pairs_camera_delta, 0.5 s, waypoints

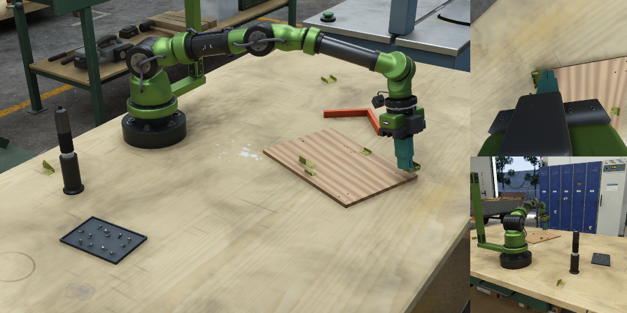R 384 15 1401, 15 95 29, -84 27 -47, 1. Camera 1503, -2 -88 -48

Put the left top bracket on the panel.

position x=-4 y=+11 z=+13 grip=-1
